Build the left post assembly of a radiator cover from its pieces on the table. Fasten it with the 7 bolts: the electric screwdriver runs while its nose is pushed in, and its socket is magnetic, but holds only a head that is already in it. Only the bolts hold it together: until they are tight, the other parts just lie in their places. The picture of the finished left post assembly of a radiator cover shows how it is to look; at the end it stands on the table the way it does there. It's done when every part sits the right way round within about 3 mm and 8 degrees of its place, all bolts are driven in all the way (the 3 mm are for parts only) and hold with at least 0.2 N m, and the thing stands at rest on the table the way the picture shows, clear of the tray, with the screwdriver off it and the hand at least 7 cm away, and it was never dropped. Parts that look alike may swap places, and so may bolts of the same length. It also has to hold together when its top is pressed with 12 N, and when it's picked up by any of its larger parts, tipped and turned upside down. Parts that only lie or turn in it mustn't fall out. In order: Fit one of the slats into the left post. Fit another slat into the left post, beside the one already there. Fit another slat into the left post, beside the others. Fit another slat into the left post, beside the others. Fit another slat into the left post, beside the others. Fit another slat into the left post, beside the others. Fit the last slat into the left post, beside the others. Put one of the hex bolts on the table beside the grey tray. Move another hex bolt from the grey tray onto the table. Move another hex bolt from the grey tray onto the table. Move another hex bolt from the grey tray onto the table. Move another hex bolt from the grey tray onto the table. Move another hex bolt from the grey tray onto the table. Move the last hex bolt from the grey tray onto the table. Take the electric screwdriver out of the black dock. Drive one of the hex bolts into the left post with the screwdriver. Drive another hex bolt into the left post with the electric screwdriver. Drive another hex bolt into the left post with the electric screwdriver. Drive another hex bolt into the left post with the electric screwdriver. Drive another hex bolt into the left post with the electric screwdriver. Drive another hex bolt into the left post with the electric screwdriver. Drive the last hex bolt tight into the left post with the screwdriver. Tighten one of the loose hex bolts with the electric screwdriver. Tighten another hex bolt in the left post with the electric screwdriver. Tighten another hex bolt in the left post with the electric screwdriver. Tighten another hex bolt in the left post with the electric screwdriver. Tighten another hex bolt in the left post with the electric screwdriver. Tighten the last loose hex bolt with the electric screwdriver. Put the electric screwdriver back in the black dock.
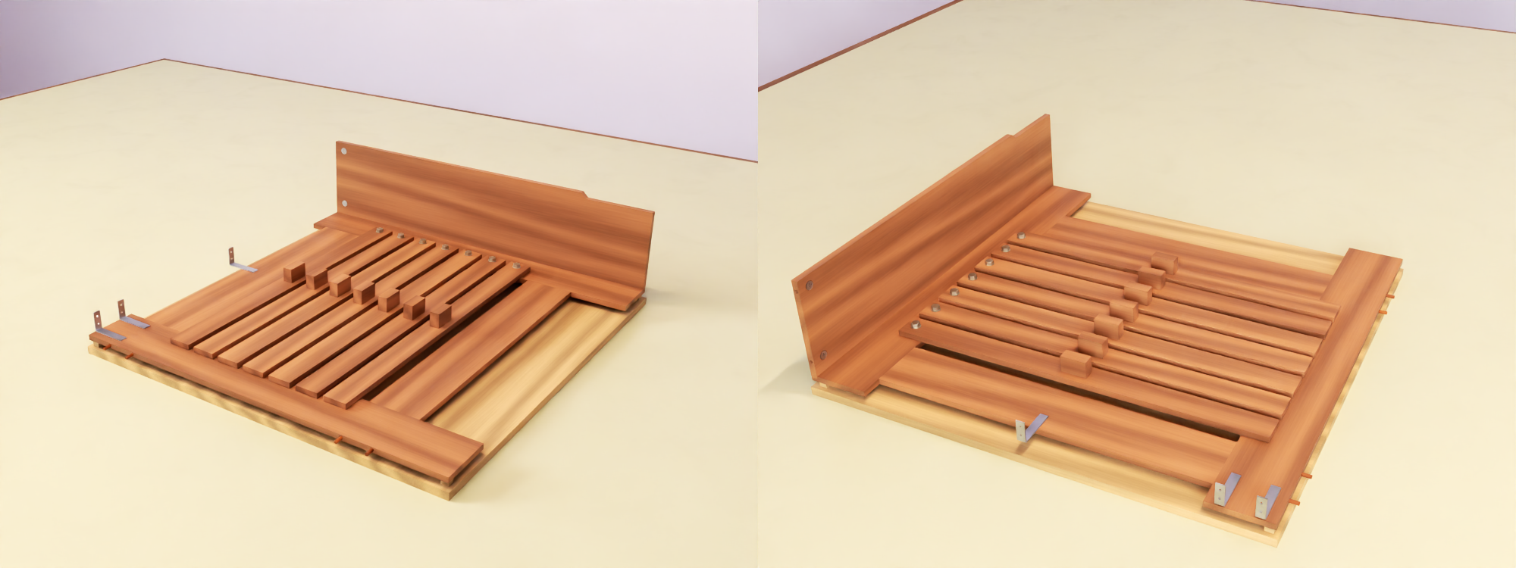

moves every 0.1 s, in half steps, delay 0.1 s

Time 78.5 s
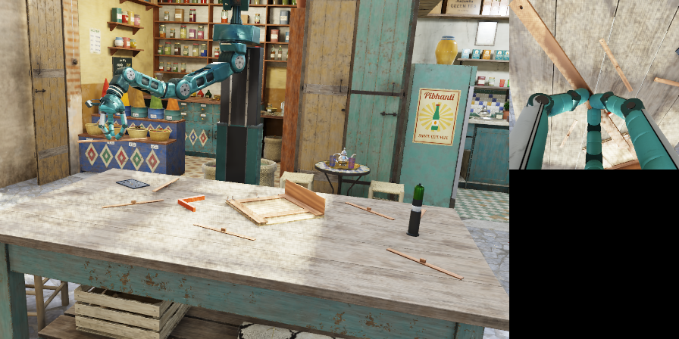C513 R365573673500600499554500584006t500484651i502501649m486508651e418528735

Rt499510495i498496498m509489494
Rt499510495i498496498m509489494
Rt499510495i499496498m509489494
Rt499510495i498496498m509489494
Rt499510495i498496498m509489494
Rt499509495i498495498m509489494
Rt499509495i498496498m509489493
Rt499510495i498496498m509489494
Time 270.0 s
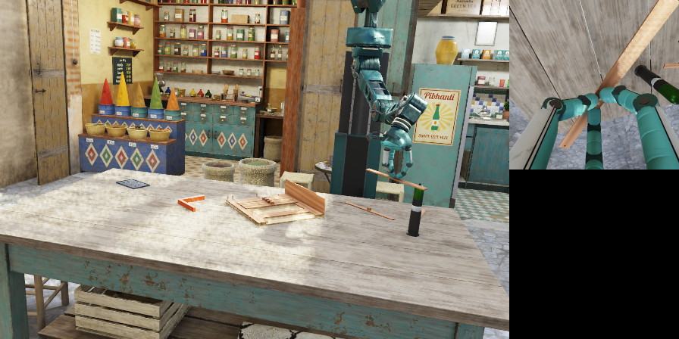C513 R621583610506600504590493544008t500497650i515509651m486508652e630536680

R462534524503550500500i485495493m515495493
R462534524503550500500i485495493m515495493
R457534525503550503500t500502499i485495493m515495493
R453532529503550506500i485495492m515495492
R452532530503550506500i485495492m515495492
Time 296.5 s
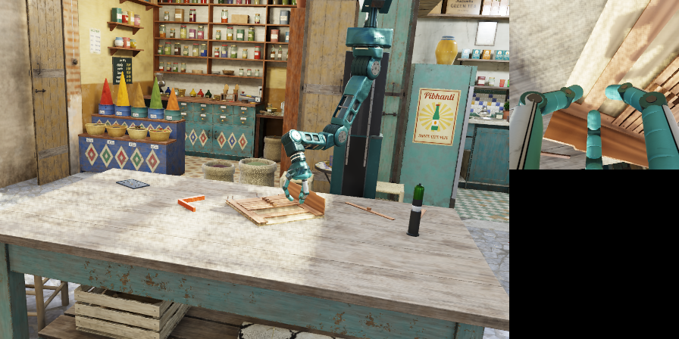C513 R553629676504599511454492589034t500475652i522513652m478513652e593570728

R600514459506498502500
R604514467506498504500
R608512477506498504500
R610512485506496504500
R610514493506496504500
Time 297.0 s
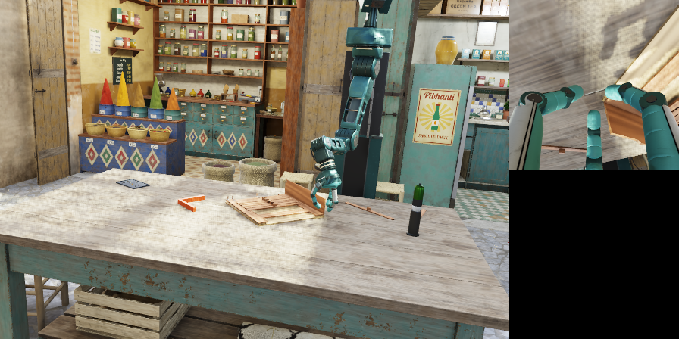C513 R581632666501598518453485587034t500475652i522513652m478513652e607574727

R610518501504496502500
R608520511502494500500
R604518523502494496500
R600516529502494490500
R598512531504494486500
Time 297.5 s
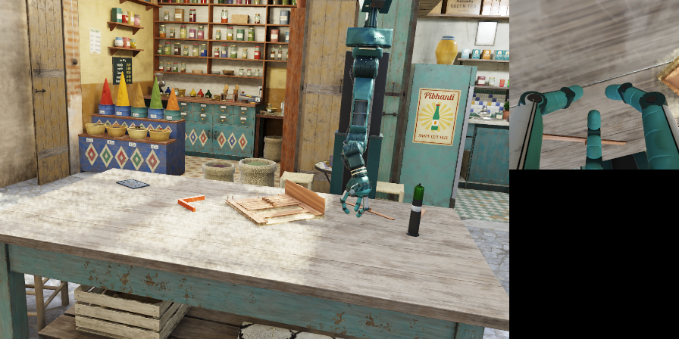C513 R613637668499598522449481584034t500475652i522513652m478513652e621578736

R598510535504492486500
R600508541504492484500
R600502543504492482500
R600500545504490484500
R598500545500486488500
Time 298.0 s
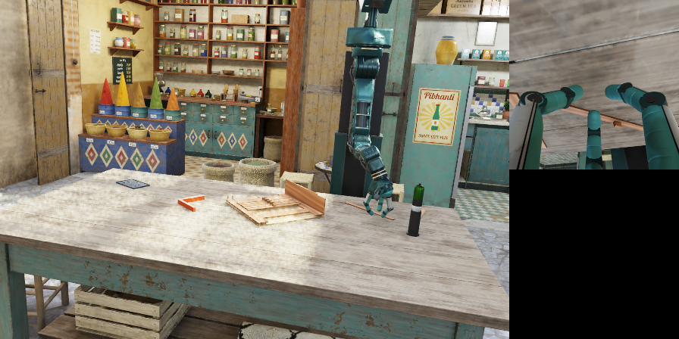C513 R640638679510596526440485579034t500475652i522513652m478513652e625580745

R598500543498484492500
R600498537492480498500
R602496533486474504500
R600492531480472508500
R594488527474474508500
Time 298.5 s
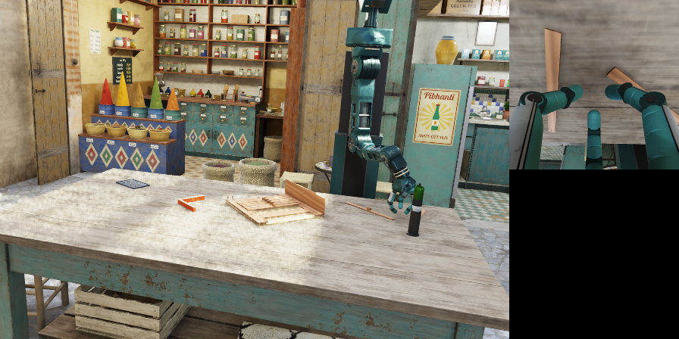C513 R664638688508597522427490568034t500475652i522513652m478513652e627580751

R582490521474476506500
R568496519478480502500
R550504513484486500500
R530514508490490500500
R514514504
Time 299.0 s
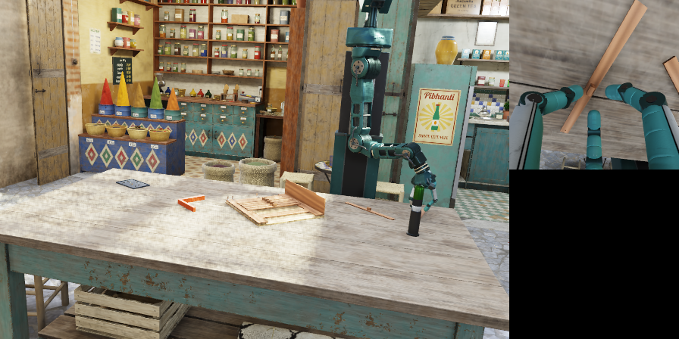C513 R685637694500600502415499553034t500475652i522513652m478513652e628581753

R504506500498498498500
hold
hold
hold
hold
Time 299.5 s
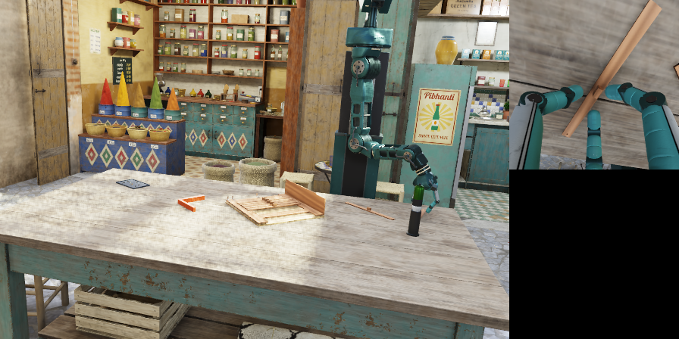C513 R686638694500600500414500551034t500475652i522513652m478513652e628581753

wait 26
R500502500
R500510502
R500518502
R500520500
R500520498
R500518498
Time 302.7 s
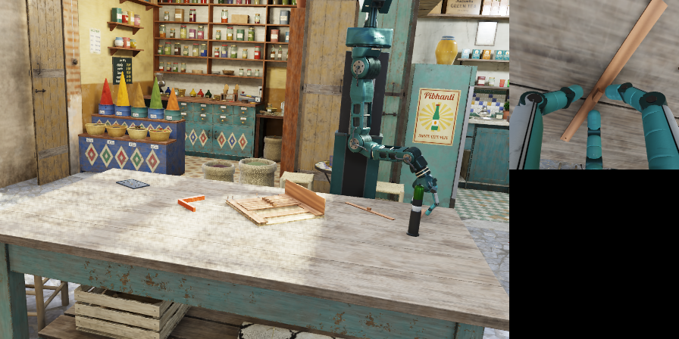C513 R686642694500600500414500551034t500475652i522513652m478513652e628581753

R500514498t500503500i498499500m502499500
R502510500t500505500i496498500m504498500
R502506500t500505500m504498500
Rt500505500i496498500m504498500
R500502500500500502500t500505500i496498500m504498500
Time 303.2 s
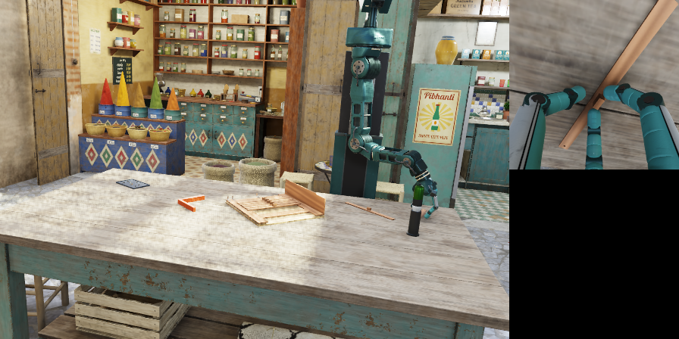C513 R686645694500600500414500551027t500480652i519511652m481511652e628581752

Rt500505500i496498500m504498500
Rt500505500i496498500m504498500
Rt500505500i500500501m504498500
Rt500505500i501500500m501500500
Rt500505500
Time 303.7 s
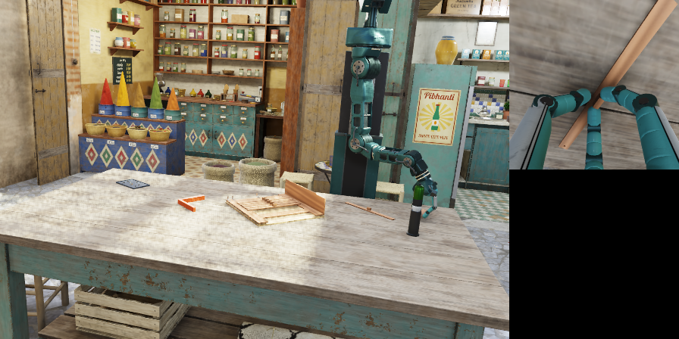C513 R686645694499600500414499551017t500487653i516509653m484509653e628580752

Rt500505500
Rt500505500
Rt500501499i498499499m502499499
Rt500503497i494496497m507496497
Rt500506496i489494495m511493495
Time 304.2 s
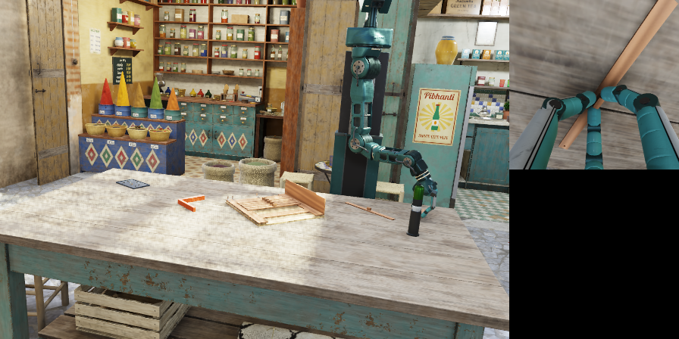C513 R686645694499600500414499551013t500494652i516509652m484509652e628581752

Rt500508495i486492493m514492493
hold
Rt500505497
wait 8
Ri487493493
Ri487493493
Ri487493493
Ri487493493
Ri487493493
Ri487493493
Ri487493493
Ri487493493
Rt500504498i487493493
Ri487493493
R500498500i487493493m514493493
R500488498i487493493m514493493
R502472498i487493493m514493493
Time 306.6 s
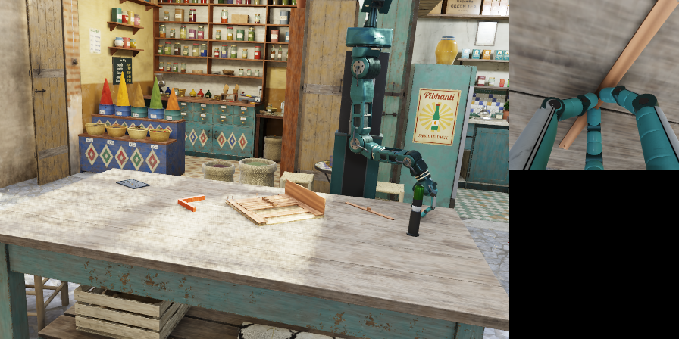C513 R686644694499600500414499551008t500496650i515509652m486508652e628581752

R504456496500492500500i486493493m514493493
R508444490500484500500i486493493m514493493
R516436482500472500500i486494493m514493493
R522430474500462500500i486494493m514493493
R524424470500456500500i486494493m514493493
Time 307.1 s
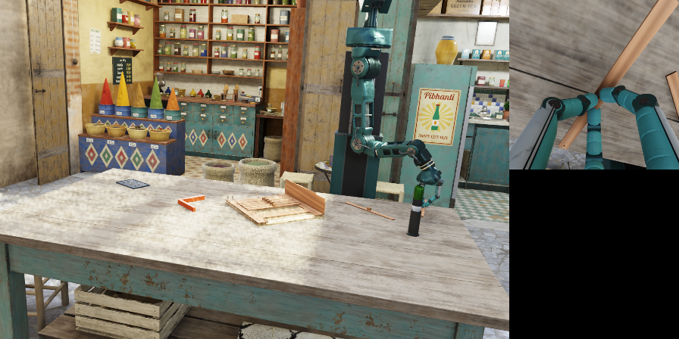C513 R690629690500600499406500533008t500496650i515509652m486508652e632580747

R524422470502456500500i486494493m514493493
R520426472502458500500i486494493m514493493
R514434476502460502500i486494493m514493493
R510440478500464502500i486494493m514493493
R508448480500470500500i486494493m514493493
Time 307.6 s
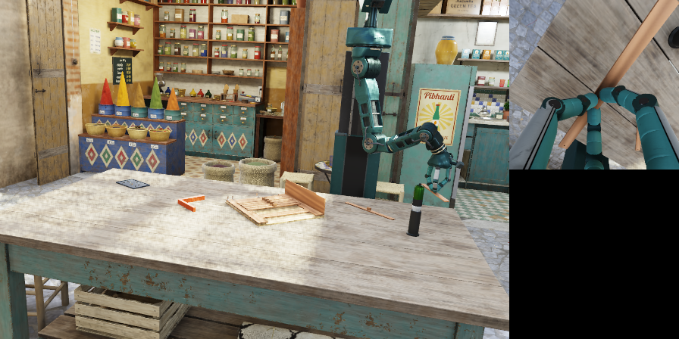C513 R694610683499600499400499495008t500496650i515509652m486508652e641576733

R506458486502476500500i486494493m514493493
R506468490502480500500i486494493m514493493
R504482494i486494493m514494493
Ri486494493m514494493
Ri486494493m514493493
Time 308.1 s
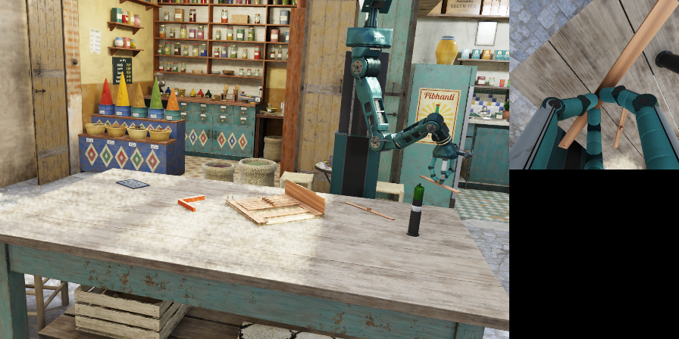C513 R696603681500600500402500481008t500496650i515509652m486508652e645573727

R500500500500500500500i486494493m514494493
Ri486494493m514494493
Ri486494493m514494492
Ri486494493m514494492 B497500497
R494500496500502500500i486494493m514494493 B489500488
R482500492500506500500i486494493m514494493 B478500475
R470498488500508500500i486494493m514494493 B466501462
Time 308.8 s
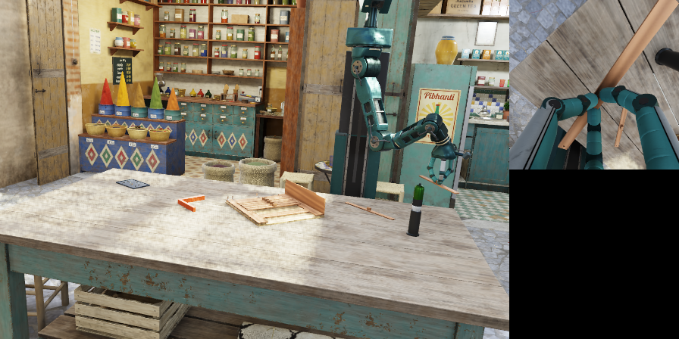C513 R692603681500600500401500486008t500496650i515509652m486508652e644573731

R462496487498510500500i486494493m514494493 B455502451
R461496488498510500500i486494493m514494493 B447503443
R465500491498510500500i486494493m514494493 B440503436
R473500492500508500500i486494493m514494493 B436504431
R481500496500506502500i486494493m514494493 B435504429
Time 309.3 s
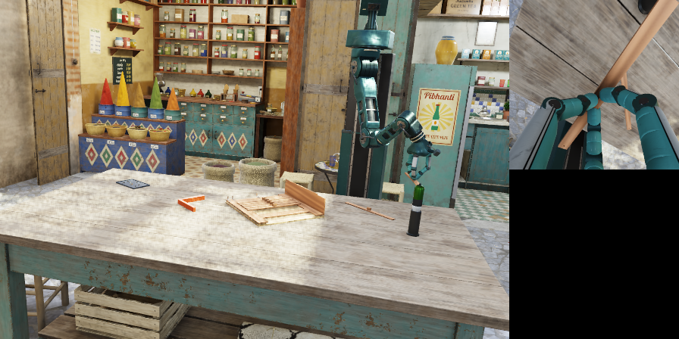C513 R670603696500600500401500517008t500496650i515509652m486508652e640574757

R487500497i486494493m514494493 B435504430
Ri486494493m514494493 B437504433
R506500498i486494493m514494493 B442504437
R514500498500498500500i486494493m514494493 B449503445
R524502495500494500500i486494493m514494493 B458502457
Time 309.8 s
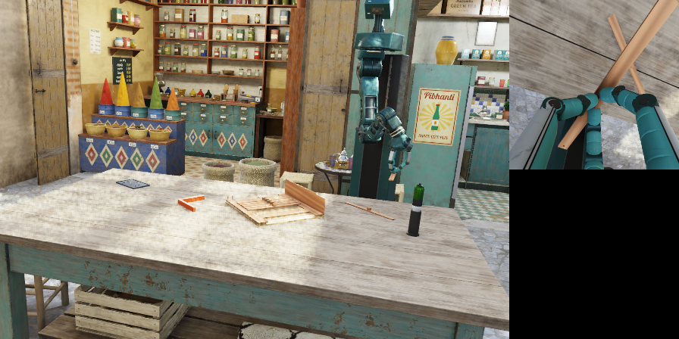C513 R661602719499600500409500541008t500496650i515509652m486508652e647574785

R532502492500492500500i486494493m514494493 B469502468
R537502492500490500500i486494493m514494493 B480501479
R540502492502490499500i486494493m514494493 B492501491
R536502494502490499500i486494493m514494493 B505501493
Ri486494493m514494493 B517500484
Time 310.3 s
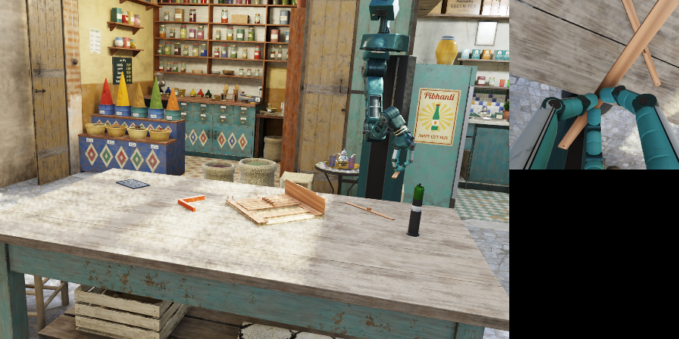C513 R669603724499600500408499540008t500496650i515509652m486508652e653573790

R488502496499502498500i486494493m514494493 B528500469
R465502497501508497500i486494493m514494493 B539499457
R456502499501510497500i486494493m514494493 B548498447
R456500500502510499500i486494493m514494493 B555497439
R466500502500508500500i486494493m514494493 B561497434
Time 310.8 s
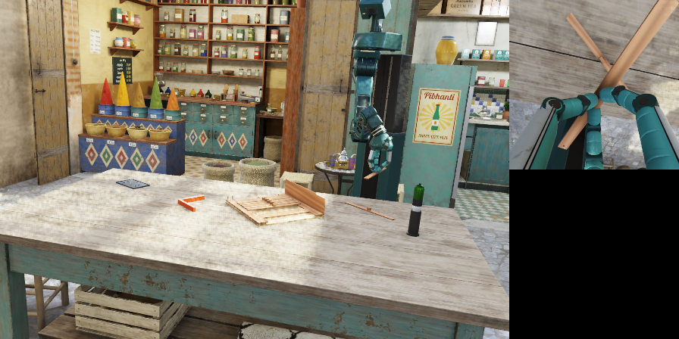C513 R634603713500600500417500556008t500496650i515509652m486508652e634574783

R476500503500506500500i486494492m514494492 B565496432
R483500505500504500500i486494492m514494492 B567496429
R486500506i486494493m514494493 B565496430
Ri486495493m514495493 B563496433
R504498501i486495493m514495493 B558496438
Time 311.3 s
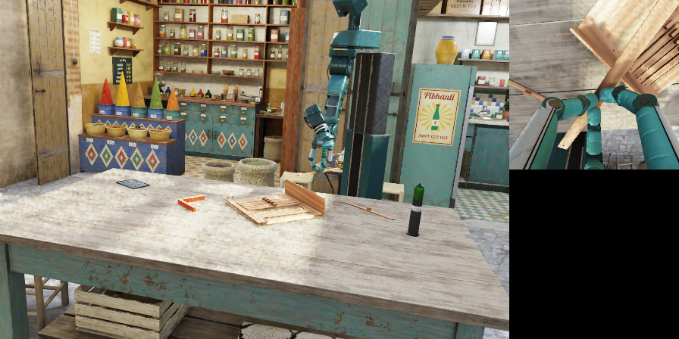C513 R565603707500600500438500579008t500496650i515508651m486508651e584574773

R514498497499498502500t500503498i486495493m514495493 B552497446
R522498495499494502500i486495493m514495493 B543497456
R529498489500492500500i486495493m514495493 B533498466
R535498485500492500500i486495493m514495493 B521499479
R541496480499490502500i486495493m514495493 B510499492
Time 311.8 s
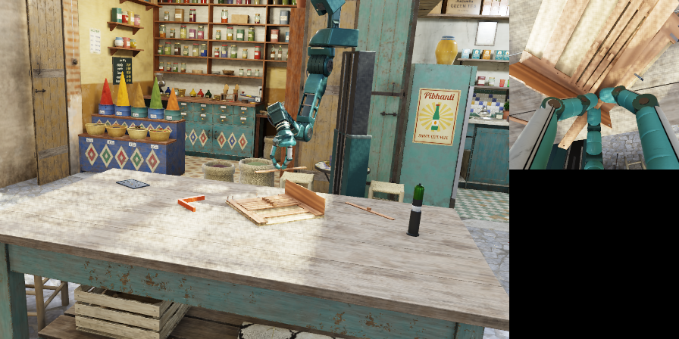C513 R535603709500600500447500585008t500496650i515508651m486508651e562574773

R543498480501490503500i486495493m514495493
R534498485499492502500i486495493m514495493
R519498492500494500500i486495493m514495493
R506500496i486495493m515495493
Ri486495493m515495492
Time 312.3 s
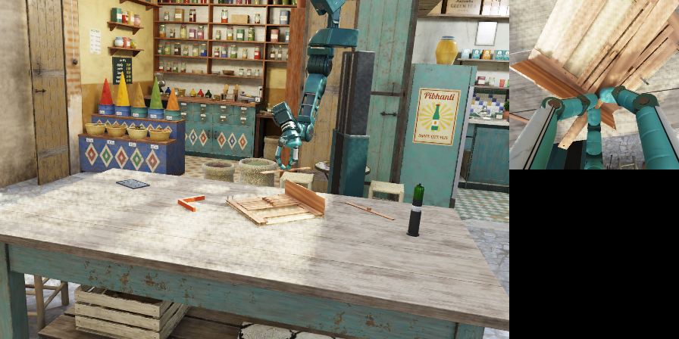C513 R541603705499600500442499581008t500496650i515508651m486508651e561573770

Ri486495493m515495492
Ri486495493m515495492
Ri486495493m514495493
Ri486495493m514495493
Ri486495493m514495493 B500500500
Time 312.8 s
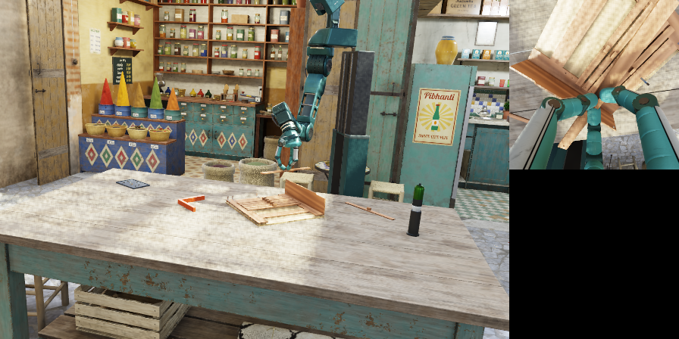C513 R541603705499600500442500581008t500496650i515508651m486508651e561573770

Ri486495493m514495493
Ri486495493m514495493
Ri486495493m515495493
Ri486495493m515495493
Ri486495493m515495493
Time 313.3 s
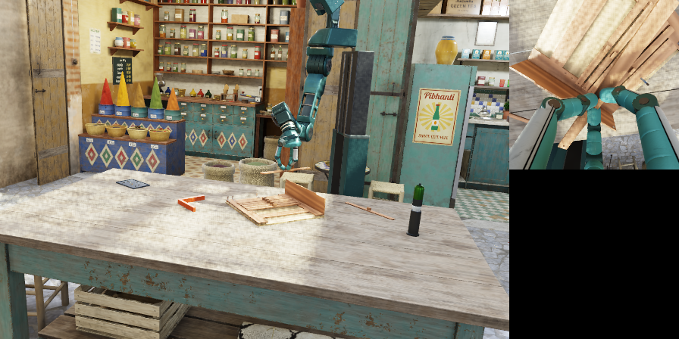C513 R541603705500600500442500581008t500496650i515508651m486508651e561573770

Ri486495493m515495493
Ri486495493m515495493
Ri486495493m515495493
Ri486495493m515495493
Ri486495493m515495493
Ri486495493m515495493
Ri486495493m515495493
Ri486495493m515495493
Ri486495493m515495493
R500498500i486495493m515495493
R501486498t500503499i486495493m515495493
R498476495i486495493m515495492
R484492483500504500500i486495493m515495492
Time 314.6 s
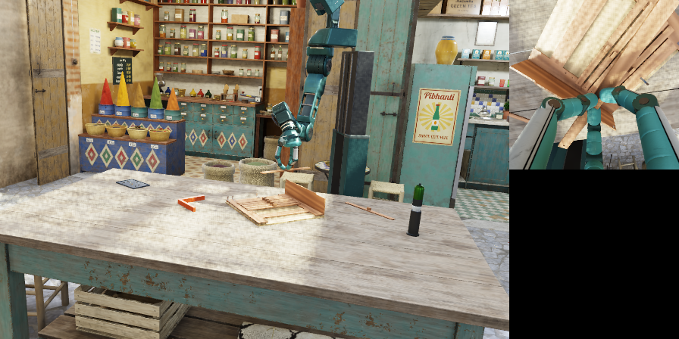C513 R541602705500600500442500581008t500496650i515508651m486508652e561573770

R469518472500506500500i486495493m515495492
R462550464500508500500i485495493m515495492
R463572462500510500500i485495493m515495492
R465586466500512500500i486495493m515495492
R470590470497512501500i485495493m515495493
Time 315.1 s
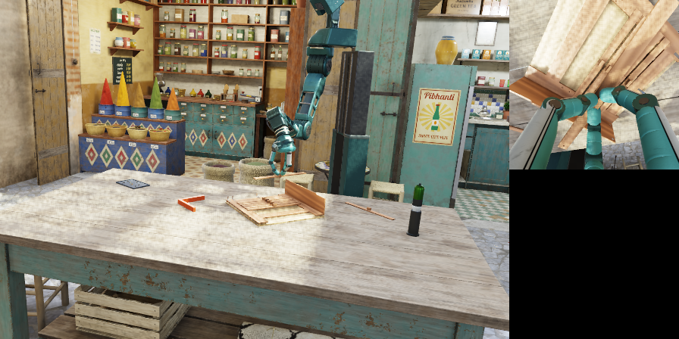C513 R533612697500600501448499585008t500496650i515509651m486508651e557570765

R491588478496510503500i485495493m515495493
R511582485497506501500i485495493m515495493
R518570491i485495493m515495492
R514558493497502501500i485495493m515495492
R509544495i485495493m515495492
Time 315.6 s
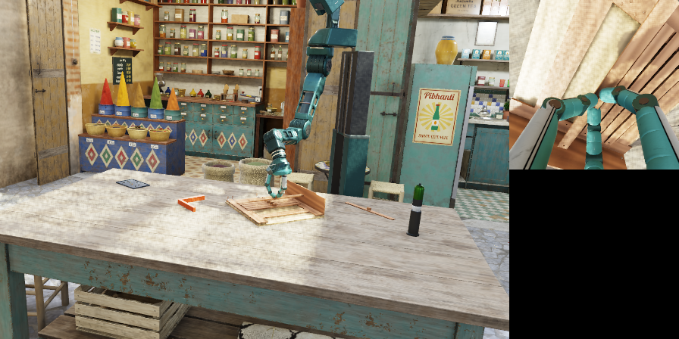C513 R532632692500600501453500588008t500496650i515509651m486508652e557569764

R505530498i485495493m515495493
R503514499500500500500i485495493m515495493
R500504500i485494493m515495493
Ri485495493m515495493
Ri485495493m515495492
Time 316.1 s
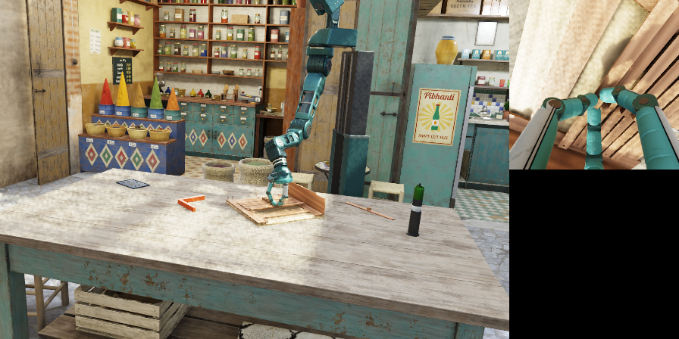C513 R533639691500600500454500589008t500496650i515508652m486508652e558569763

Ri485495493m515495492
Ri485495493m515495492
Ri485495493m515495493
Ri485495493m515495493
Ri485495493m515495493
Ri485494493m515495493
Ri485494493m515495493
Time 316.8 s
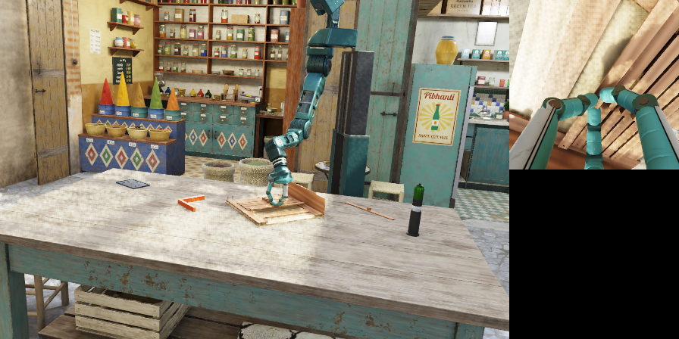C513 R533639691500600500454500589008t500496650i515508652m486508652e558569763

Ri485494492m515495492
Ri485495492m515495492
Ri486495493m515495492
Ri486495493m515495493
Ri486495493m515495493
Ri486495493m515495493
Ri486495493m515495492
Ri486495493m515495492
Ri486495493m515495492
Ri486495493m515495493
Ri486495493m515495493
Ri486495493m515495493
R500502500i486495493m515495492
R499504497501498498500i486495493m515495492
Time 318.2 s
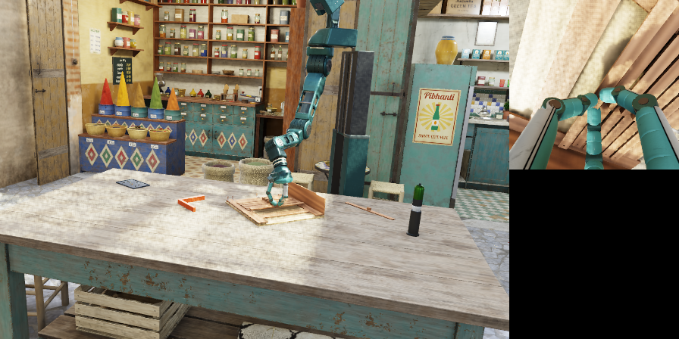C513 R533639691500600500454500589008t500496650i515508652m486508652e558569763

R499508497i486495493m515495492
R498508499i486495493m515495493
R499508502i486495493m515495493
R500504500i486495493m515495493
R500504500i486495493m515495492
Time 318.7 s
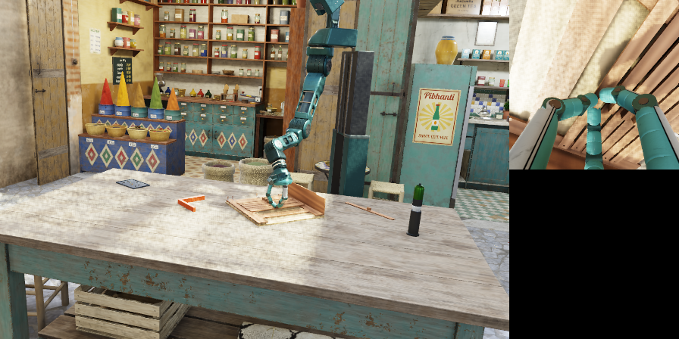C513 R533641691501600501453500588008t500496650i515508652m486508652e557568762

R501502498500498500500i486495493m515495492
Ri486495493m515495492
R500500500501500498500i486495493m515495493
Ri486495493m515495493
R499502502500502500500i486495493m515495493
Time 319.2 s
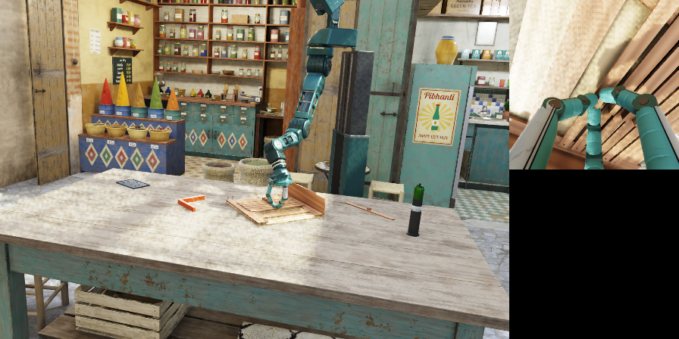C513 R533641691501600501452500588008t500496650i515508651m486508652e556568761

R497502501i486495493m515495492
R498500499i486495493m515495492
Ri486495493m515495492
R498500499i486495493m515495492
R499500502i486495493m515495492
R501502503i486495493m515495492
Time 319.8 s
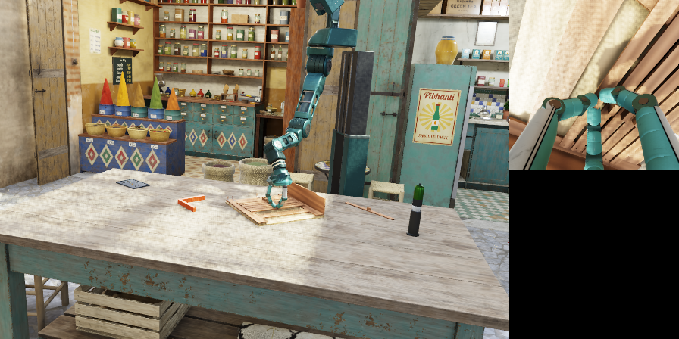C513 R533641691501600501453500588008t500496650i514508651m486508652e556568761

R501502503499500502500i486495493m515495492
Ri486495493m515495493
R502500501i486495493m515495493
Ri486495493m515495493
Ri486495493m515495493
